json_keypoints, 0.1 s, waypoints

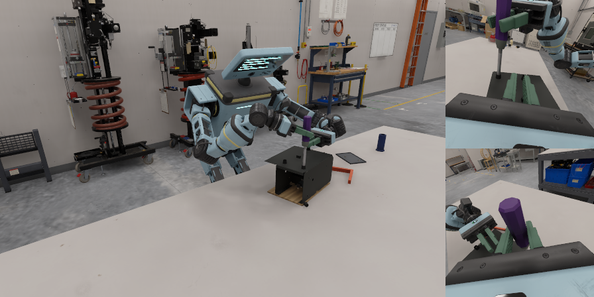R 679 -108 301, 53 76 -37, 82 -58 0, 27. L 612 -32 222, 3 -99 -14, -100 -3 0, 14. Base. Camera 1352 -924 624, -79 50 -35, 54 84 -4
{"right": {"points": [615.1, -198.9, 346.2, 660.0, -94.3, 301.4, 698.6, -121.6, 301.3]}, "left": {"points": [608.2, 87.1, 238.5, 595.2, -32.2, 221.7, 629.0, -31.1, 221.6]}, "base": [0.0, 0.0, 0.000]}

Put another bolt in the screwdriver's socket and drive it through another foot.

{"right": {"points": [616.7, -197.8, 346.6, 671.9, -100.8, 301.4, 688.3, -112.2, 301.5]}, "left": {"points": [608.8, 87.9, 239.5, 595.1, -31.3, 222.5, 628.9, -30.4, 222.4]}, "base": [-0.1, 0.3, 0.001]}
